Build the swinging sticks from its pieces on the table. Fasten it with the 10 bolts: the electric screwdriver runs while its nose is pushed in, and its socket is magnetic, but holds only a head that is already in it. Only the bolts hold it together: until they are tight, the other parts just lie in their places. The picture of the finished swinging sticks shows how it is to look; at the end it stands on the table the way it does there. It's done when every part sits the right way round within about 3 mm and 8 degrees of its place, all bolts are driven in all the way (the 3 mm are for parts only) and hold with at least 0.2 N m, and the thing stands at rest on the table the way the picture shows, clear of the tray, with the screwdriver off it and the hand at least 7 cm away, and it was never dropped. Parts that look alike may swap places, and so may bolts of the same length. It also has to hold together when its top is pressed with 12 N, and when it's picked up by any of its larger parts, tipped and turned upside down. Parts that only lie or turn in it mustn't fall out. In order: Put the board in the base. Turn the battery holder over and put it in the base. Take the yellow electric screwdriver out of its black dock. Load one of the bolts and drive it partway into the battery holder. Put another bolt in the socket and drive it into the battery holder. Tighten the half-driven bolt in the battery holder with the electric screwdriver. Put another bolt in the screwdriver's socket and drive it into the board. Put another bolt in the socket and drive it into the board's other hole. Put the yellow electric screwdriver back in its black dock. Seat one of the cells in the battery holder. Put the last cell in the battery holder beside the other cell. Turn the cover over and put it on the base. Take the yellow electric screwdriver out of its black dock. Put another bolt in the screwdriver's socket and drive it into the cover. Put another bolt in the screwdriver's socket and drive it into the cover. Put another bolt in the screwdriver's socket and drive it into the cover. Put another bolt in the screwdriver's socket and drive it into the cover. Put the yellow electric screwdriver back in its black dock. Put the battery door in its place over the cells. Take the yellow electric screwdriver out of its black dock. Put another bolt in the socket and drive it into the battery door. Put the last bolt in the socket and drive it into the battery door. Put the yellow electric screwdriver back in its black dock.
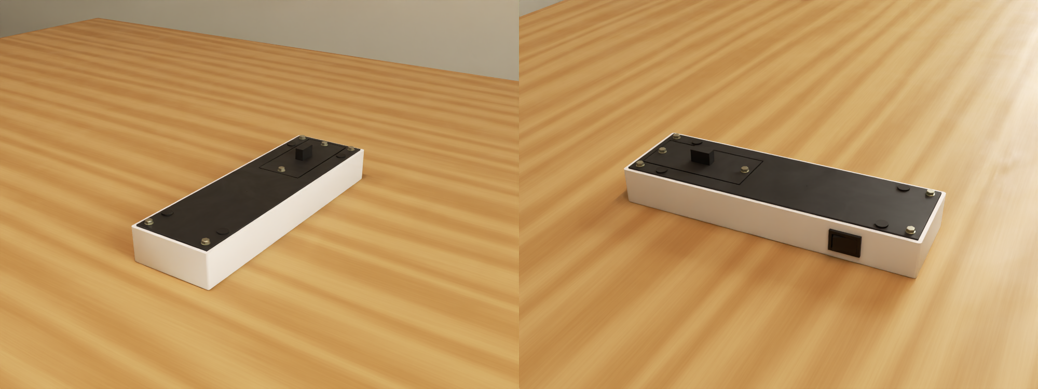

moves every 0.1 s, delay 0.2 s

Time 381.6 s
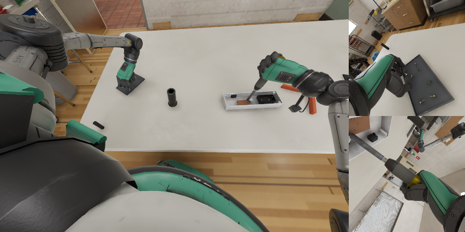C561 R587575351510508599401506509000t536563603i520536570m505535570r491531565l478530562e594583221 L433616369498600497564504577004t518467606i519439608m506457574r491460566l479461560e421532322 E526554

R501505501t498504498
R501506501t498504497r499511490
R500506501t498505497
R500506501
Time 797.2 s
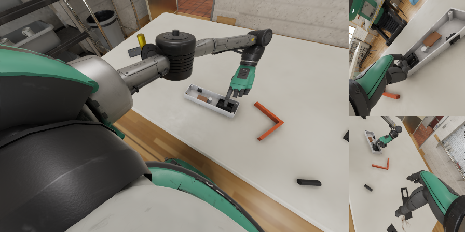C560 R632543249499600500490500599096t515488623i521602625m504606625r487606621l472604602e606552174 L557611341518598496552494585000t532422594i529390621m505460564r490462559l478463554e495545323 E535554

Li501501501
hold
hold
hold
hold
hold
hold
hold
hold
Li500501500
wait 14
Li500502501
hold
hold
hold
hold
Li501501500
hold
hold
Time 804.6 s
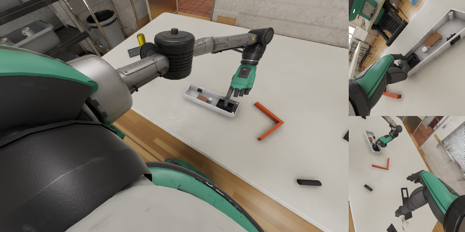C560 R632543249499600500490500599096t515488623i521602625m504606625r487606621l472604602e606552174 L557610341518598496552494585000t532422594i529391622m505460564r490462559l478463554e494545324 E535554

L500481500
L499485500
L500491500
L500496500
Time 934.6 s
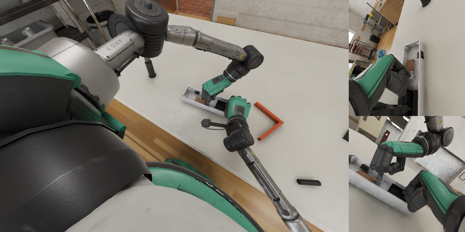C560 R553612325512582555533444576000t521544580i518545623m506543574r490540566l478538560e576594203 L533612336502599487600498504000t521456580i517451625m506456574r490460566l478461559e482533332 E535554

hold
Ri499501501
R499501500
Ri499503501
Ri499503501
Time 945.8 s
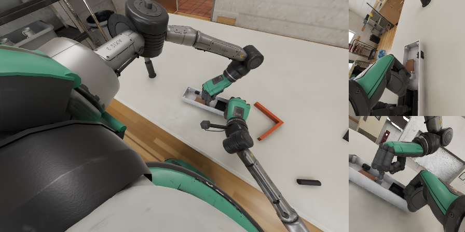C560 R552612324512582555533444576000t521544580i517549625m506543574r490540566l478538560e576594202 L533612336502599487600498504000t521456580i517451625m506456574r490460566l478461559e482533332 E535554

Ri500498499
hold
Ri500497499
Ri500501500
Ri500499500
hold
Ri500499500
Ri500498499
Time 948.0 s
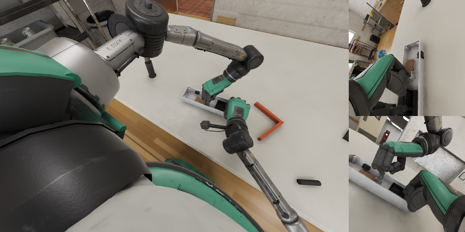C560 R552612324512582555533444576000t521544580i517548624m506543574r490540566l478538560e576594202 L533612336502599487600498504000t521456580i517451625m506456574r490460566l478461559e482533332 E535554

Ri501492497
hold
Ri502492496
Ri501495497
hold
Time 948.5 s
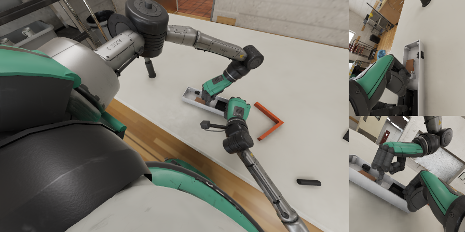C560 R552612324512582555533444576000t521544580i517546624m506543574r490540566l478538560e576594202 L533612336502599487600498504000t521456580i517451625m506456574r490460566l478461559e482533332 E535554

Ri500496498
Ri500498499
Ri500497499
Ri501496498
Ri501495498
Ri501493497
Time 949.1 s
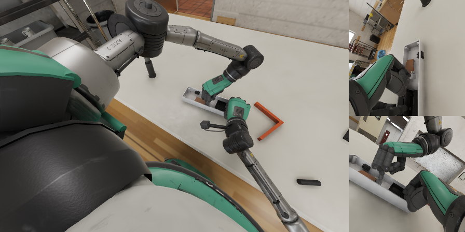C560 R552612324512582555533444576000t521544580i518546623m506543574r490540566l478538560e576594202 L533612336502599487600498504000t521456580i517451625m506456574r490460566l478461559e482533332 E535554

hold
Ri501492497
Ri502491496
Ri502490496
Ri502490495
hold
Ri501490495
Ri502491496
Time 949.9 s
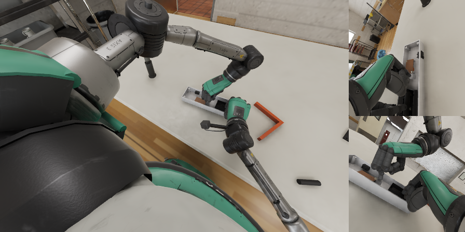C560 R552611324512582555533444576000t521544580i519543623m506543574r490540566l478538560e576594202 L533612336502599487600498504000t521456580i517451625m506456574r490460566l478461559e482533332 E535554

hold
hold
Ri501495497
Ri501496497
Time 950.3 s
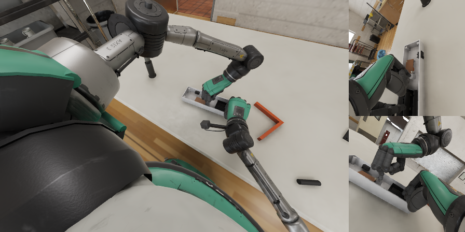C560 R552611324512582556533444576000t521544580i518541622m506543574r490540566l478538560e576594202 L533612336502599487600498504000t521456580i517451625m506456574r490460566l478461559e482533332 E535554

Ri501497498
hold
R499503499
Ri500495498
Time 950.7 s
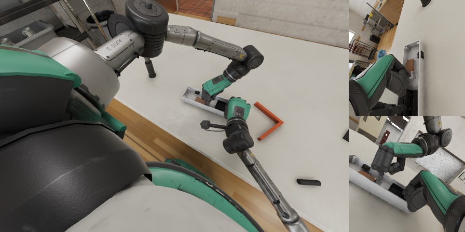C560 R552611324512582555533444576000t521544580i518542622m506543574r490540566l478538560e576594202 L533612336502599487600498504000t521456580i517451625m506456574r490460566l478461559e482533332 E535554

R498503499
Ri501494497
Ri501494497
hold
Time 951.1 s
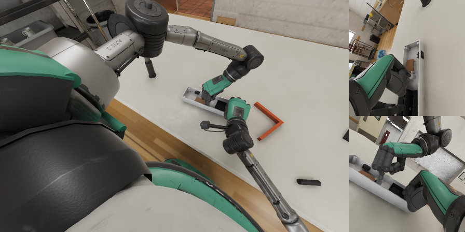C560 R552611324512582556533444576000t521544580i518542622m506543574r490540566l478538560e576594202 L533612336502599487600498504000t521456580i517451625m506456574r490460566l478461559e482533332 E535554

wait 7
Ri501493497
hold
hold
Ri501495497
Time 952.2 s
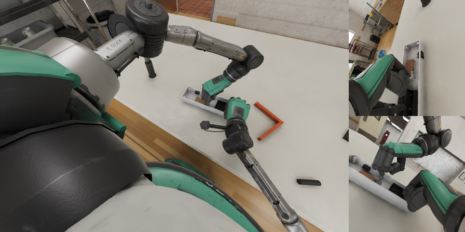C560 R552611324512582556533444576000t521544580i518542622m506543574r490540566l478538560e576594202 L533612336502599487600498504000t521456580i517451625m506456574r490460566l478461559e482533332 E535554

Ri501494497
hold
hold
hold
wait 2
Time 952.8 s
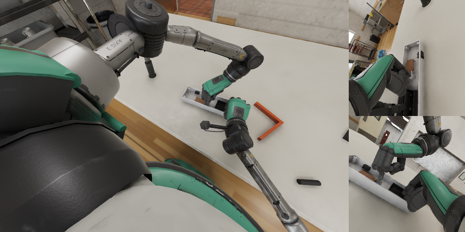C560 R552611324512582556533444576000t521544580i519542622m506543574r490540566l478538560e576594202 L533612336502599487600498504000t521456580i517451625m506456574r490460566l478461559e482533332 E535554

Ri500495497
hold
Ri500495498
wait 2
L498505499
Ri499498498
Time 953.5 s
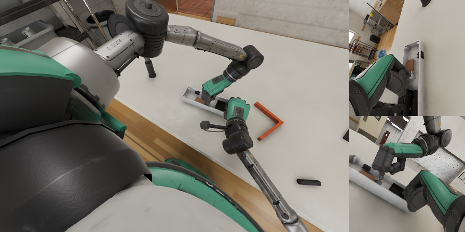C560 R551611324512582556533444576000t521544580i518542623m506543574r490540566l478538560e576594202 L533612336502599487600498504000t521456580i517451625m506456574r490460566l478461559e482533332 E535554

Ri499498499
Ri499499499
Ri498500499
hold
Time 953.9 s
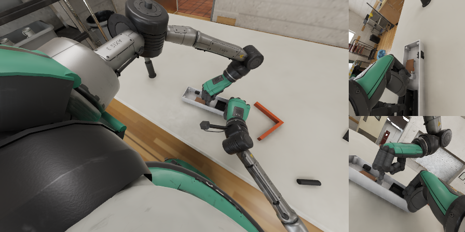C560 R551611324512582555533444576000t521543580i518543623m506543574r490540566l478538560e576594202 L533612336502599487600498504000t521456580i517450625m506456574r490460566l478461559e482533332 E535554

Ri498501500
Ri498502500
hold
Ri497502500
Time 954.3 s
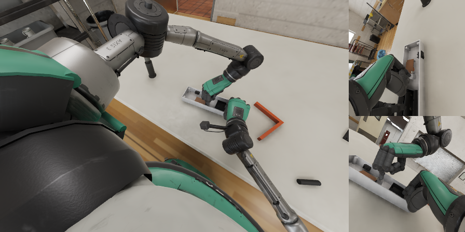C560 R551611324512582555533444576000t521543580i518544623m506543574r490540566l478538560e576594202 L533612336502599487600498504000t521456580i517450625m506456574r490460566l478461559e482533332 E535554

Ri497503500
R501503501
Ri497504501
hold
Ri497502500
Ri497502500
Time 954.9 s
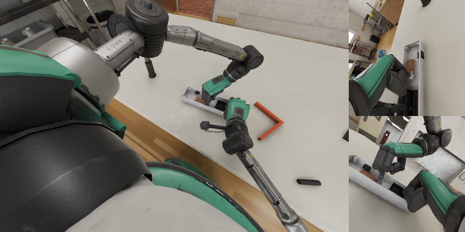C560 R551612324512582555533444576000t521543580i518545624m506543574r490540566l478538560e576594202 L533612336502599487600498504000t521456580i517450625m506456574r490460566l478461559e482533332 E535554

hold
Ri497503500
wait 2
Ri497504501
hold
Ri496504501
Ri496504501
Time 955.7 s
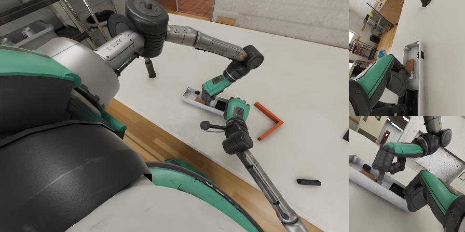C560 R551612324512582555533444576000t521544580i517546624m506543574r490540566l478538560e576594202 L533612336502599487600498504000t521456580i517450625m506456574r490460566l478461559e482533332 E535554

hold
hold
Ri497501500
hold
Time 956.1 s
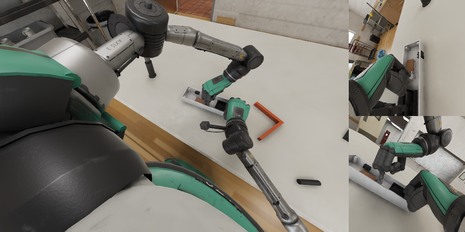C560 R551612324512582555533444576000t521544580i517550625m506543574r490540566l478538560e576594202 L533612336502599487600498504000t521456580i517450625m506456574r490460566l478461559e482533332 E535554

R500502500i498499499
Ri498498499
Ri497499499
R500501499
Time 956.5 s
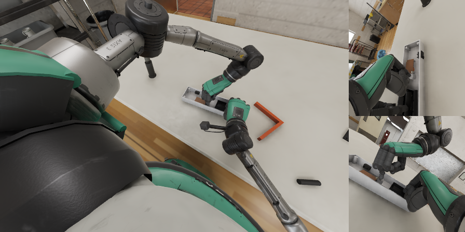C560 R551612324512582555533444576000t521544580i517551625m506543574r490540566l478538560e575594202 L533612336502599487600498504000t521456580i517450625m506456574r490460566l478461559e482533332 E535554

R499501499
Ri498497499 Li498488502
Ri498496499
hold
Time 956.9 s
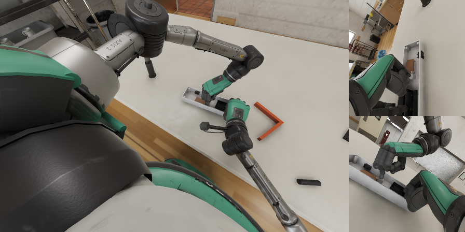C560 R551612323512582555533444576000t521544580i516552626m506543574r490540566l478538560e575594201 L533612336502599487600498504000t521456580i517450625m506456574r490460566l478461559e482533332 E535554

hold
Ri499494498
Ri500493497
hold
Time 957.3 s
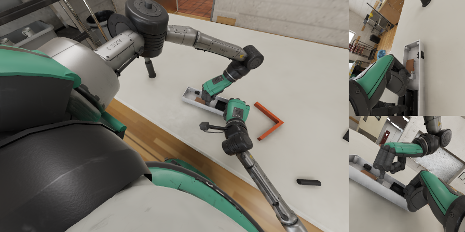C560 R551612323512582555533444576000t521544580i517551625m506543574r490540566l478538560e575594201 L533612336502599487600498504000t521456580i517450625m506456574r490460566l478461559e482533332 E535554

hold
Ri499498499
Ri498500500
hold
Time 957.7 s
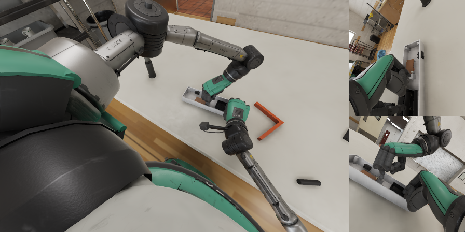C560 R551612323512582555533444576000t521544580i517547624m506543574r490540566l478538560e575594201 L533612336502599487600498504000t521456580i517450625m506456574r490460566l478461559e482533332 E535554

hold
Ri499497498
Ri499496498
hold
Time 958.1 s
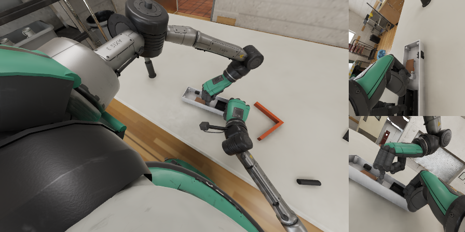C560 R551612323512582555533444576000t521544580i517549625m506543574r490540566l478538560e575594201 L533612336502599487600498504000t521456580i517450625m506456574r490460566l478461559e482533332 E535554

Ri501493497
Ri499496499
Ri501491496
Ri501493497 Li498489502
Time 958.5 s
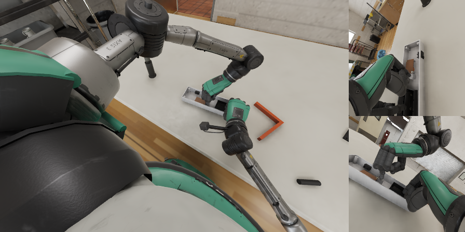C560 R551612323512582555533444576000t521544580i517547624m506543574r490540566l478538560e575594201 L533612336502599487600498504000t521456580i517450625m506456574r490460566l478461559e482533332 E535554

Ri502491496
hold
hold
R499503500i501491495
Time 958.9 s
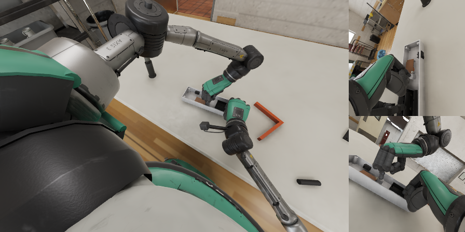C560 R551612323512582556533444576000t521544580i519545623m506543574r490540566l478538560e575594201 L533612336502599487600498504000t521456580i517450625m506456574r490460566l478461559e482533332 E535554

hold
Ri501491496
hold
Ri502491496
hold
Ri502492496
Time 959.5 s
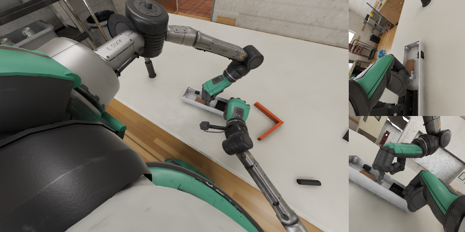C560 R551611323512582556533444576000t521544580i518543623m506543574r490540566l478538560e575594201 L533612336502599487600498504000t521456580i517450625m506456574r490460566l478461559e482533332 E535554

Ri502493496
hold
hold
hold
hold
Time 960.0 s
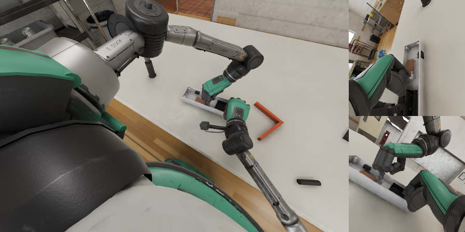C560 R551611323512582556533444576000t521544580i518543622m506543574r490540566l478538560e575594201 L533612336502599487600498504000t521456580i517450625m506456574r490460566l478461559e482533332 E535554

Ri502492496
Ri502491496
hold
hold
hold
hold
hold
hold
Ri502492496
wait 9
R500504499
R499504498
hold
hold
hold
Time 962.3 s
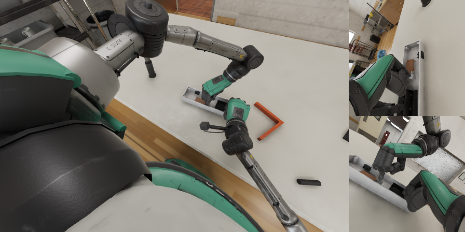C560 R551611323512582556533444576000t521544580i518543623m506543574r490540566l478538560e575594201 L533612336502599487600498504000t521456580i517450625m506456574r490460566l478461559e482533332 E535554

R500504499
Li499490502
hold
hold
hold
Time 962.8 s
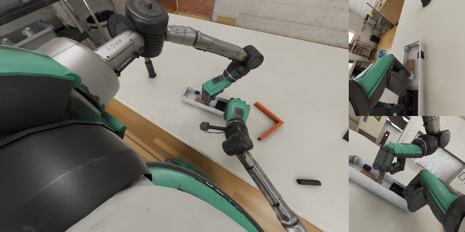C560 R551611323512582556533444576000t521544580i518543622m506543574r490540566l478538560e575594201 L533612336502599487600498504000t521456580i517450625m506456574r490460566l478461559e482533332 E535554

hold
Li498489502
hold
hold
hold
hold
hold
hold
hold
hold
hold
hold
hold
hold
hold
hold
hold
hold
hold
hold
hold
hold
hold
hold
hold
hold
hold
hold
hold
hold
hold
hold
hold
hold
hold
hold
hold
hold
hold
hold
hold
hold
hold
hold
hold
hold
hold
hold
hold
hold
hold
hold
hold
Li498488502
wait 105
R500504500
R500503500
R500502500
R500500500
R500497501
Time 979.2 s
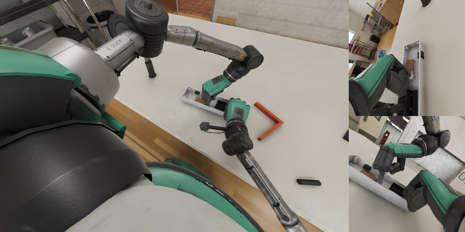C560 R551611323512582556533444576000t521544580i518543622m506543574r490540566l478538560e575594201 L533612336502599487600498504000t521456580i517450625m506456574r490460566l478461559e482533332 E535554

R500492500
R498486497e505498502
R497484493499500500500i499506503
R496485490497500500500i498509504
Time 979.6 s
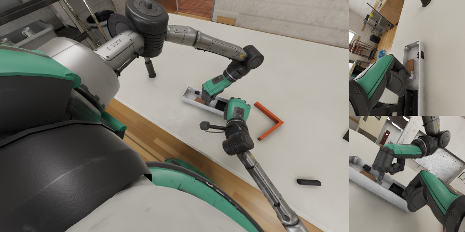C560 R551611323512583555533444576000t521544580i519536619m506543574r490540566l478538560e575594201 L533612335502599487600498504000t521456580i517450625m506456574r490460566l478461559e482533332 E535554

R497490487494501501500i498509504
R497496483491502502500i499507503
R498501483489502503500
R499503486491502502500
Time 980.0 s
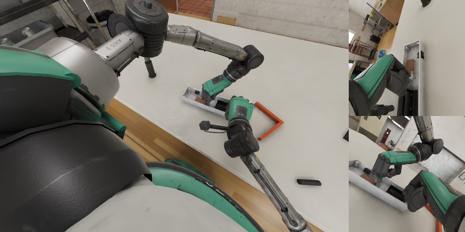C560 R546605322512585552533447578000t521544580i518544623m506543574r490540566l478538560e574595204 L529613339502599487600498505000t521456580i517450625m506456574r490460566l478461559e478534335 E535554

R500503491494501501500
hold
hold
R500500501
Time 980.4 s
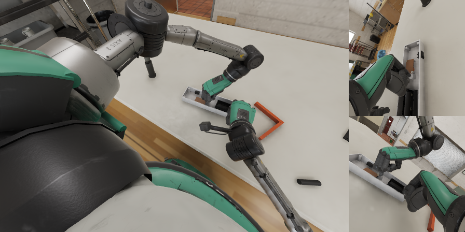C560 R549605313511590542537457582000t521544580i517548625m506543574r490540566l478538560e577594200 L533612335502599487600498504000t521456580i517450625m506456574r490460566l478461559e482533332 E535554

hold
Li499489502
hold
Rt500501500i499503501
Rt503507503i500511503m500499499r500500499
Rt506519508i502538504m500498495r500499497l500500499
Rt508528512i507551499m499499494r500499496l500500498 Li498489502
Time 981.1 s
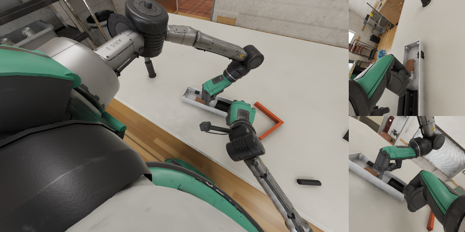C560 R549605312511591541537458583000t521544580i517549625m506543574r490540566l478538560e577594200 L533612335502599487600498504000t521456580i517450625m506456574r490460566l478461559e482533332 E535554

Rt508525510i510544495m499498492r500498494l500499496
Rt506516505i508527493l500499496
Rt503506501i506514495m500498496r500499496
Rt502504499
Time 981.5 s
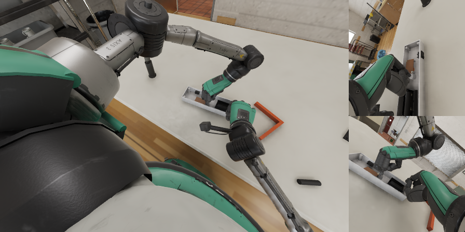C560 R549605312511591541537458583000t529570593i523595627m505542568r490539562l478538557e577594200 L533612335502599487600498504000t521456580i517450625m506456574r490460566l478461559e482533332 E535554

Rt501502500r500500499
Ri501505497
R500501501
R500504501
R500509502500501500500 Li498490502
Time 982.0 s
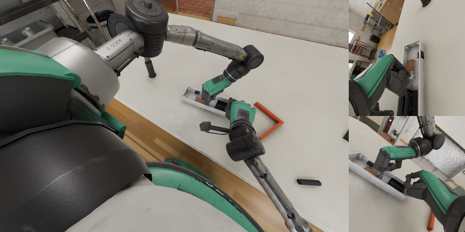C560 R549605312511591541537458583000t533578594i528605624m505540564r490538558l478537555e577594200 L533612335502599487600498504000t521456580i517450625m506456574r490460566l478461559e482533332 E535554

R500515503
R500518504
R500517503
R500514502
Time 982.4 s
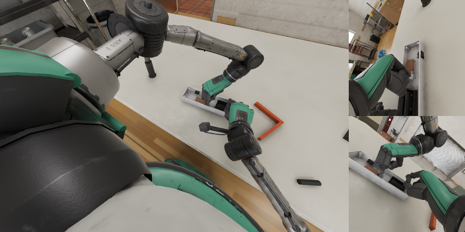C560 R549609313511591541538458583000t533578595i528605624m505540564r490538558l478537555e576594199 L533612335502599487600498504000t521456580i517450625m506456574r490460566l478461559e482533332 E535554

R500509501e502499499
R500506500
hold
hold
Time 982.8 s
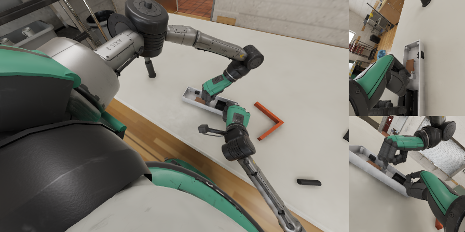C560 R549614313511591541538458583000t533578595i528605624m505540564r490538558l478537555e575594199 L533612335502599487600498504000t521456580i517450625m506456574r490460566l478461559e482533332 E535554

hold
hold
hold
hold
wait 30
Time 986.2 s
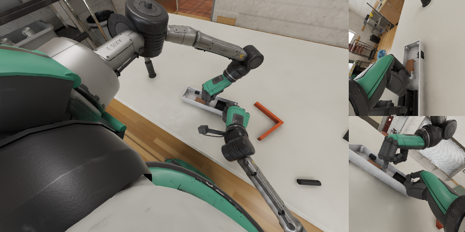C560 R549615313511591541538458583000t533578595i528605624m505540564r490538558l478537555e576594199 L533612335502599487600498504000t521456580i517450625m506456574r490460566l478461559e482533332 E535554

hold
hold
hold
hold
Li499490502
hold
hold
hold
hold
hold
Li498490502
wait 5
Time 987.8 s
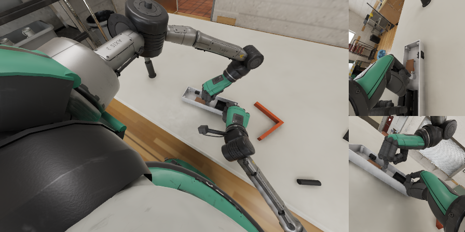C560 R549615313511591541538458583000t533578595i528605624m505540564r490538558l478537555e576594199 L533612335502599487600498504000t521456580i517450625m506456574r490460566l478461559e482533332 E535554

hold
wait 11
R500502500
R499504499
R499505498
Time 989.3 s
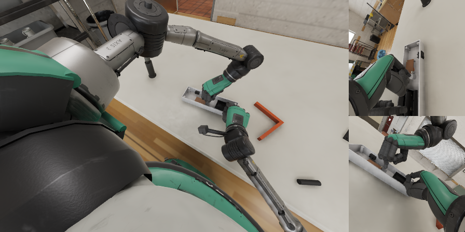C560 R549615313511591541538458583000t533578595i528605624m505540564r490538558l478537555e576594199 L533612335502599487600498504000t521456580i517450625m506456574r490460566l478461559e482533332 E535554

R499505498
R499504499
R499503499
R499501499
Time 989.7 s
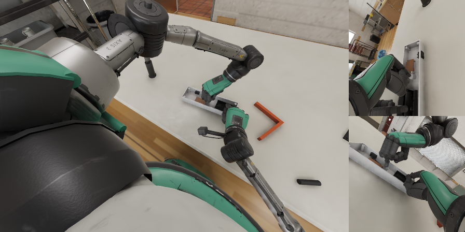C560 R549617313511591541538458583000t533578595i528605624m505540564r490538558l478537555e576594198 L533612335502599487600498504000t521456580i517450625m506456574r490460566l478461559e482533332 E535554

R499501499
R499501499
R499501499
R499501498
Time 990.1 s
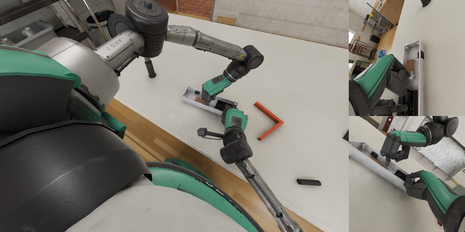C560 R549617312511591541538458583000t533578595i528606624m505540564r490538558l478537555e575594197 L533612335502599487600498504000t521456580i517450625m506456574r490460566l478461559e482533332 E535554

Ri501504497
R499500499i501504497
R499500499i501505496
hold
